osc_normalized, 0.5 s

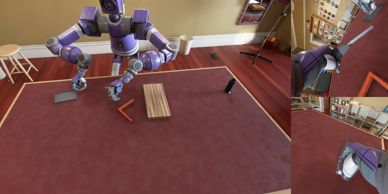R 520 -172 56, 25 28 -93, 48 -87 -13, 0, tips 18 41 105, 19 54 107, 6 45 63, -10 43 56. L 641 115 144, 55 3 -83, -44 86 -26, 0, tips 19 -68 114, 21 -74 125, 5 -42 121, -13 -61 121. Base. Camera 1212 335 789, -68 -6 -73, -11 99 2

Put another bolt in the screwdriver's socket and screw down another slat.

[-0.069, 0.600, 0.106, 0.137, -0.400, 0.383, 0.99, 0.000, 0.000, 0.000, 0.000, 0.000, 0.000, 0.000, 0.000, 0.000, 0.000, 0.000, 0.000, 0.000, 0.000, 0.000, 0.000, 0.000, 0.000, 1.00, 0.000, 0.000, 0.000, 0.000, 0.000, 0.000, 0.000, 0.000, 0.000, 0.000, 0.000, 0.000, 0.000, 0.000, 0.000]
